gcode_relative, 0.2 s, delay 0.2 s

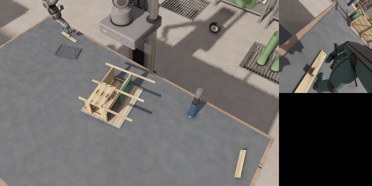R 270 -314 38, 0 -1 -100, 9 100 -1, 16, tips 14 19 91, 14 59 91, 5 37 62. Base. Camera 1034 855 1138, -48 -35 -81, -60 80 1

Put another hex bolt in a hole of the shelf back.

G91 G1 X13.2 Y5.2 Z4.8 A0.6 B1.1 C-6.1 S2.4
M100 (thumb) 1.1 8.3 -2.1
M100 (index) 2.1 -7.6 -2.2
M100 (middle) 0.0 -0.4 -2.9
